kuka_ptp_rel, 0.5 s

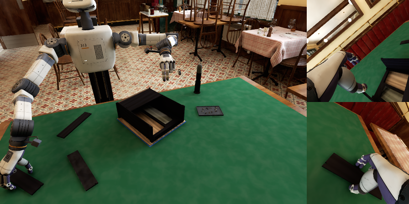R joints 63 29 -57 48 28 -69 63, 749 -382 775, 0 0 -100, 72 -69 0, 62, tips 15 8 124, 24 85 125, 6 85 125, -10 40 66, -21 39 60. L joints 29 84 -23 121 59 -36 33, 558 340 1022, 48 -13 -87, -84 22 -50, 70, tips 15 -5 124, 24 -89 125, 6 -89 125, -10 -40 66, -21 -39 60. Torso joints 621. Base. Camera 1359 39 1441, -80 23 -55, 30 95 -4

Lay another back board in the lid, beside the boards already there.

R: GRIP(46.1)
R: SET_thumb({thumb_x 0.1, thumb_y 3.4, thumb_z 0.0})
R: SET_index({index_x 0.0, index_y -4.7, index_z 0.0})
R: SET_middle({middle_x 0.0, middle_y -4.1, middle_z 0.0})
L: GRIP(69.3)
